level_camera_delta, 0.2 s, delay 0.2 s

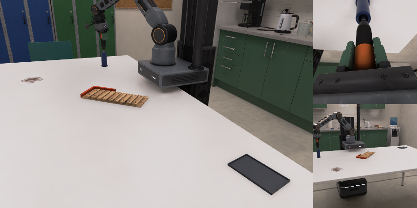R -363 265 1701, 11 99 11, -69 -1 72, 33. Base. Camera 469, 1 41 91, 100 -3 0

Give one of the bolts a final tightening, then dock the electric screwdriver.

R500518500500500500467 B500500500
